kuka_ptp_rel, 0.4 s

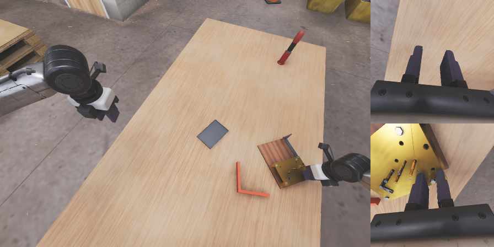R joints 28 88 -61 109 76 -59 -156, 336 -522 60, 1 0 -100, 1 -100 0, 16. L joints 94 55 -85 118 96 -97 -124, 451 250 319, 0 1 -100, -12 -99 -1, 32. Torso joints 334. Base. Head 2 62. Camera 224 2 704, 47 2 -88, 3 -100 0

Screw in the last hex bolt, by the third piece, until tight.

R: PTP_REL {A1 -0.06, A2 0.12, A3 -0.02, A4 -0.15, A5 0.17, A6 0.16, A7 -0.27}
R: GRIP(12.3)
